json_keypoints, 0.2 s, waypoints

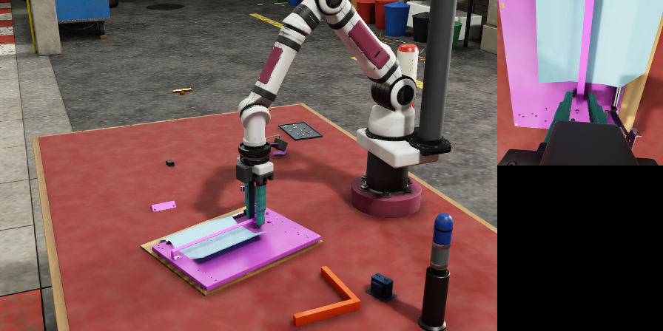R 359 38 807, 0 0 -100, 32 -95 0, 24. Camera 795 1218 1456, -31 -87 -38, -94 34 -2
{"arm": {"points": [359.5, 37.5, 926.5, 352.3, 58.9, 806.6, 366.6, 17.0, 806.5]}}

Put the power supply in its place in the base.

{"arm": {"points": [359.2, 37.7, 929.5, 351.9, 59.0, 809.6, 366.1, 17.1, 809.5]}}
